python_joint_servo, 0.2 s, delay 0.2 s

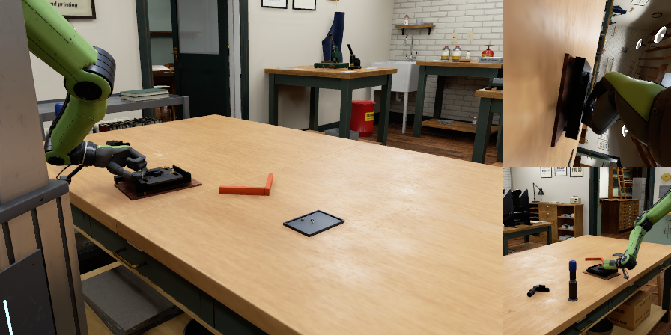R joints -26 46 70 -101 68, 15 -611 42, -89 -1 -45, -3 -100 9, 0, tips 17 41 106, 19 54 107, 6 44 71, -10 41 63. Torso joints 768. Base. Camera -583 324 389, 29 -91 -29, -95 -30 -1
arm.servo_j([-0.448, 0.798, 1.214, -1.766, 1.192])
arm.gripper.move(0.000)
arm.move_thumb(0.017, 0.041, 0.106)
arm.move_index(0.019, 0.054, 0.107)
arm.move_middle(0.006, 0.044, 0.071)
arm.move_ring(-0.010, 0.041, 0.063)
torso.move(0.768)
base.move(0.000, 0.000, 0.000)

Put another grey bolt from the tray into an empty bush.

arm.servo_j([-0.464, 0.805, 1.233, -1.767, 1.194])
arm.move_thumb(0.018, 0.041, 0.106)
arm.move_index(0.019, 0.053, 0.107)
